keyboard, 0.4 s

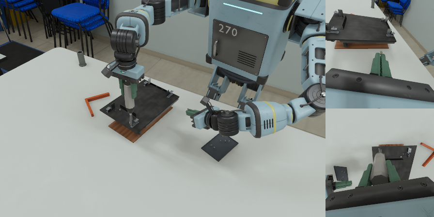R -111 549 691, 0 100 0, -90 0 44, 33. L 131 671 724, -53 44 72, 81 0 59, 2. Base. Camera 826, 2 67 74, 100 -3 0

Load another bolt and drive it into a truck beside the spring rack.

R> d6 r44 w2 e1 x32 L> x1
